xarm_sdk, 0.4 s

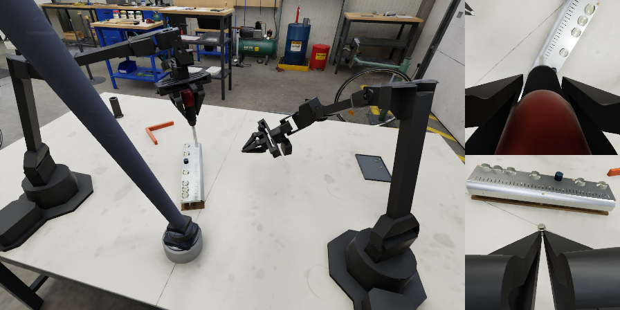R 324 -90 104, -28 79 -54, 88 43 18, 2. L 266 67 250, 0 -9 -100, -73 68 -6, 35. Camera -310 -211 571, 77 20 -60, 26 -97 1
right.set_servo_cartesian([324.1, -90.5, 103.7, 161.6, -55.1, 131.5])
right.set_gripper_position(22)
left.set_servo_cartesian([266.0, 67.4, 249.7, -176.5, -3.5, -133.1])
left.set_gripper_position(446)

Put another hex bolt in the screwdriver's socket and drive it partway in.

right.set_servo_cartesian([292.5, -13.4, 112.3, 172.9, -64.8, 119.9])
right.set_gripper_position(0)
left.set_servo_cartesian([265.8, 67.5, 249.6, -176.5, -3.6, -133.1])
left.set_gripper_position(303)
